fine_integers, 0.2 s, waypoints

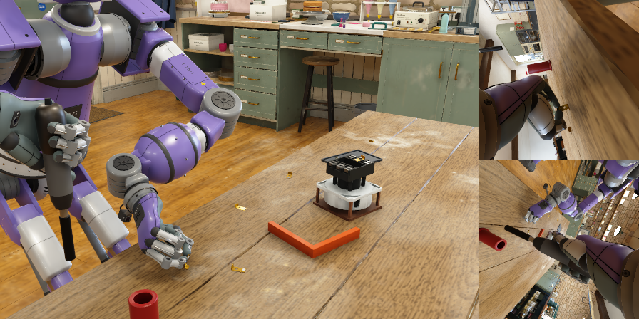R 573 -350 1048, 84 40 -38, -48 86 -15, 0, tips 65 96 79, 21 36 81, 5 32 72, -11 30 67. L 521 -127 782, 81 36 -47, -41 91 -1, 1, tips 18 -36 105, 18 -59 107, 7 -45 65, -10 -42 57. Base. Camera 1017 -684 1254, -54 77 -36, 82 57 0
57251,-34960,104753,-5874,18701,1887,0,6463,9634,7882,2107,3635,8063,486,3196,7248,-1096,3003,6655,52125,-12667,78175,-4405,20230,2531,111,1801,-3550,10524,1838,-5869,10682,659,-4452,6482,-1008,-4244,5729,0,0,0

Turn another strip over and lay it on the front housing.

57224,-34963,104799,-5886,18744,1883,0,6409,9551,8059,2106,3618,7929,481,3294,6926,-1110,3112,6322,51796,-12897,77871,-4404,20256,2545,41,1824,-3768,10427,1928,-5663,10571,659,-4374,6546,-1007,-4246,5722,4,5,0
